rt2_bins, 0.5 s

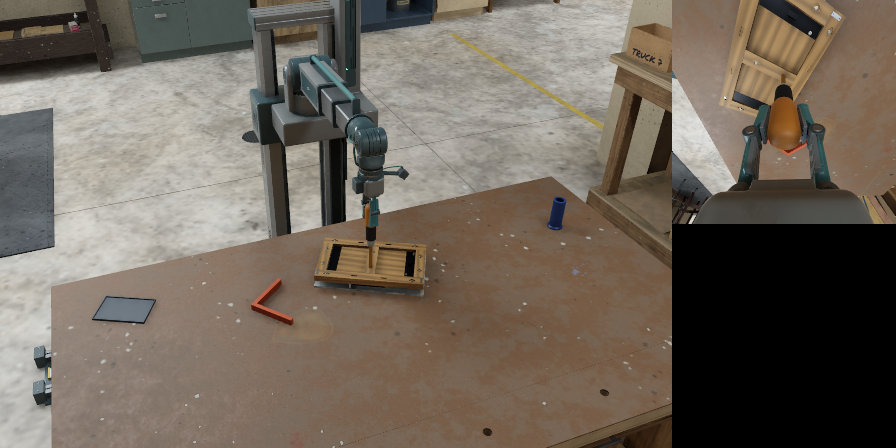R 747 -37 216, 2 0 -100, 100 4 2, 34. Base. Camera 2134 -567 1209, -79 25 -56, 31 95 -2

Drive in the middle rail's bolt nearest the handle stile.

0 129 127 128 128 128 128 255 128 128 128
